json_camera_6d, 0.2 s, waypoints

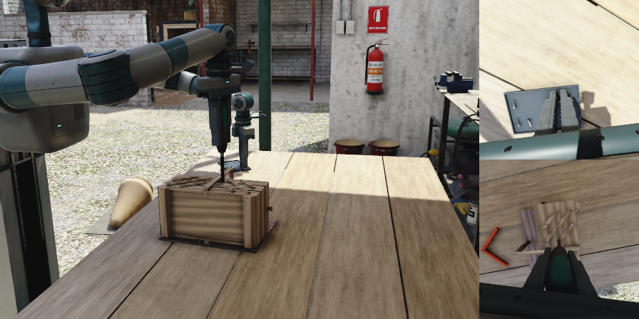R -48 -53 1285, 2 96 27, -55 23 -80, 32. L 17 20 2020, 2 96 27, 39 24 -89, 7. Base. Camera 1329, -2 -96 -26
{"right": {"position": [-0.048, -0.053, 1.285], "rotation": [0.833, 0.127, -0.538, -0.552, 0.234, -0.800], "gripper": 0.032}, "left": {"position": [0.017, 0.020, 2.020], "rotation": [0.921, -0.118, 0.371, 0.389, 0.242, -0.889], "gripper": 0.007}, "base": [0.000, 0.000, 0.000]}

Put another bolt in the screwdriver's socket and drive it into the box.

{"right": {"position": [-0.048, -0.049, 1.285], "rotation": [0.833, 0.129, -0.537, -0.552, 0.233, -0.801], "gripper": 0.023}, "left": {"position": [0.018, 0.022, 2.019], "rotation": [0.921, -0.118, 0.371, 0.389, 0.242, -0.889], "gripper": 0.000}, "base": [0.000, 0.000, 0.000]}
